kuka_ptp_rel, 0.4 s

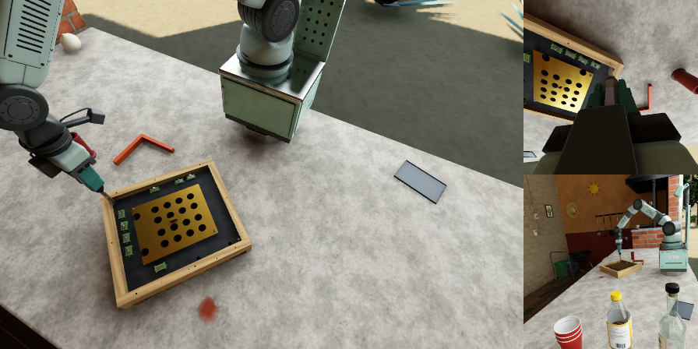R joints 27 48 11 90 -12 43 -9, 512 -213 166, 1 0 -100, -3 -100 0, 29. Camera 604 231 644, -51 -19 -84, -44 89 6

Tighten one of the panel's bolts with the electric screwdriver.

PTP_REL {A1 -0.02, A2 0.12, A3 -0.03, A4 -0.01, A5 -0.02, A6 -0.11, A7 0.01}
GRIP(0.0)
